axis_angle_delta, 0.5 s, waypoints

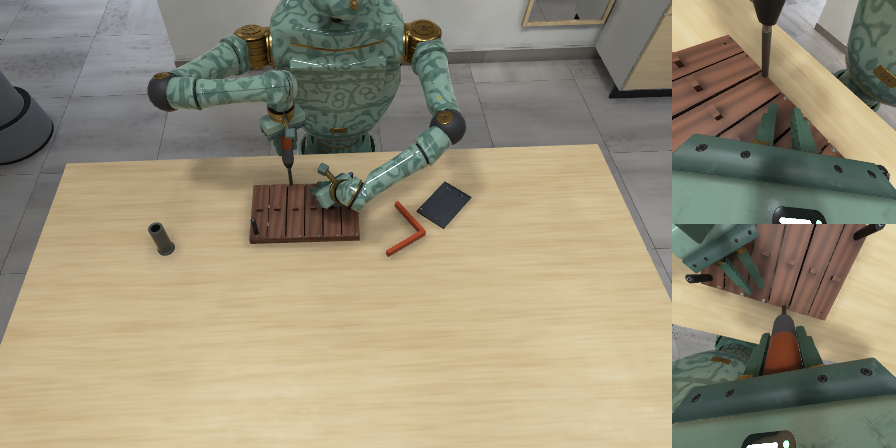R 393 -148 187, 0 0 -100, 50 -87 0, 34. L 425 -70 50, -61 -52 -60, -64 76 0, 20. Base. Camera 1361 -21 1190, -58 0 -82, 2 100 -1

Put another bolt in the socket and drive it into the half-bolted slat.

right position: 0.0 0.1 -0.7; rotation: -0.30 -0.94 0.17 0.1; gripper: 0.0
left position: 0.1 0.0 0.0; rotation: 0.06 0.93 0.37 0.1
base: 0.0 0.0 0.0
